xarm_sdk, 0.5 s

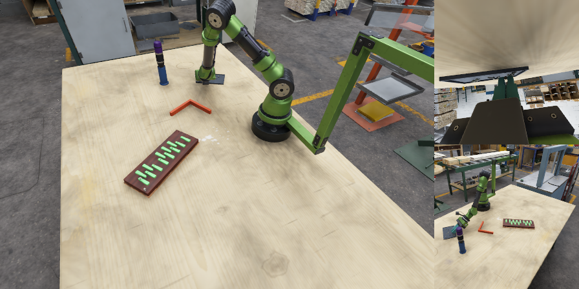R 122 -456 789, -24 -78 -58, 96 -29 0, 6. Camera 520 583 1430, -29 -63 -72, -91 41 1
arm.set_servo_cartesian([121.9, -455.6, 789.3, -179.8, 54.6, 73.3])
arm.set_gripper_position(53)

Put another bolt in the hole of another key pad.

arm.set_servo_cartesian([181.8, -404.8, 834.7, -180.1, 46.6, 76.5])
arm.set_gripper_position(0)
